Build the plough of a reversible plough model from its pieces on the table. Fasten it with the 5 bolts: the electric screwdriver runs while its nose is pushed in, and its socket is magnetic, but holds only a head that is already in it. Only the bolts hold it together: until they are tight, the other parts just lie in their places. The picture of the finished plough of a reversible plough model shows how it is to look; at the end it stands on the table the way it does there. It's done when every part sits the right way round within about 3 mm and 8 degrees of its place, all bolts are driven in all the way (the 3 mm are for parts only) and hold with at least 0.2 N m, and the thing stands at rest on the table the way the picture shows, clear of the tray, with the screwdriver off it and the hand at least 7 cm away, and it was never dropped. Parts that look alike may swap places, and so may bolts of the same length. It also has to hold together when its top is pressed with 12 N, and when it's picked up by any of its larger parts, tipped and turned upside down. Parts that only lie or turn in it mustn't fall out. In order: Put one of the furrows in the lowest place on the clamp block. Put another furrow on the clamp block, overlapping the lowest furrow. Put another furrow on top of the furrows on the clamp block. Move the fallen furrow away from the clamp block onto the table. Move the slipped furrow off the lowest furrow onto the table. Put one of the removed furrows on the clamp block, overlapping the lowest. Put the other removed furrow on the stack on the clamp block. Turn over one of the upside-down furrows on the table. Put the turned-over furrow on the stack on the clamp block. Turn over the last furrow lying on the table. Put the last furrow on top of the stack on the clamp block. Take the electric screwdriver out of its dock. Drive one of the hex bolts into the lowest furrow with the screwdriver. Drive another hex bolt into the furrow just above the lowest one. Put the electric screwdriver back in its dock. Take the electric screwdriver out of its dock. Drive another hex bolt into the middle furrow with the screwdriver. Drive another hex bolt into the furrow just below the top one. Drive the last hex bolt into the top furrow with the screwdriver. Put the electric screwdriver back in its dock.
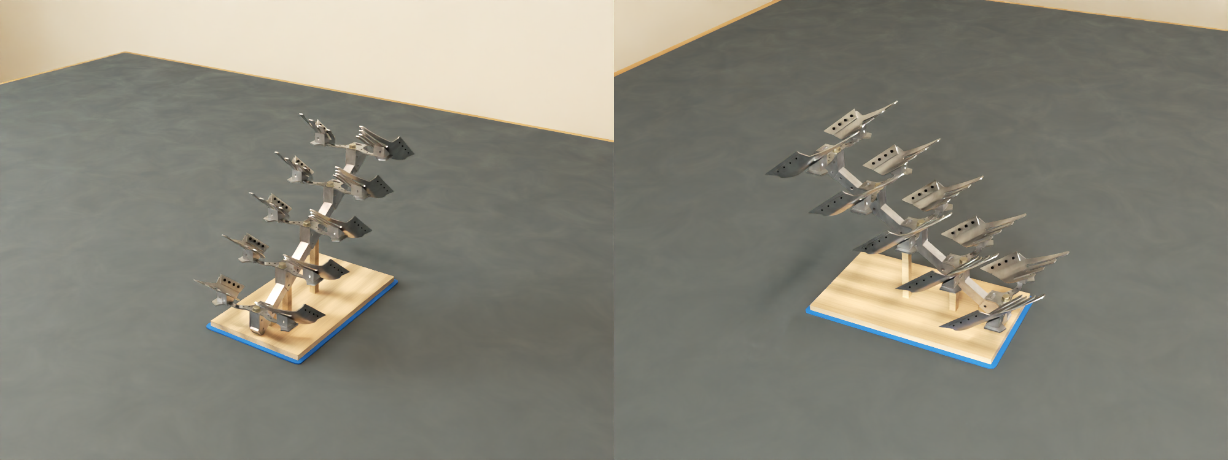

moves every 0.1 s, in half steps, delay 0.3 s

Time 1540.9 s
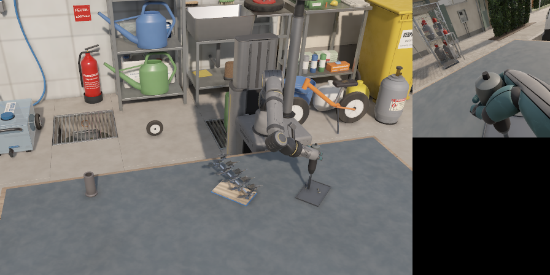C531 R611730607546551572580511441000t512531603i518545604m504542603e570676661

R502496499
R501490498
R499484502
R495480514
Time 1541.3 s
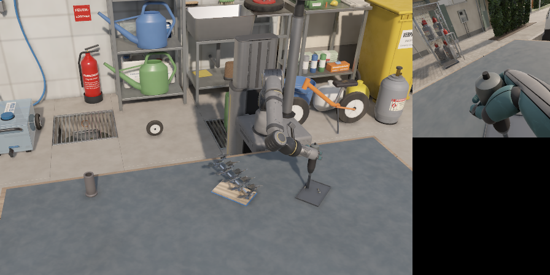C531 R611730608546551572580511441000t513531603i518545604m504542603e570675661

R492478525502498499500
R491480527
R492486525
hold
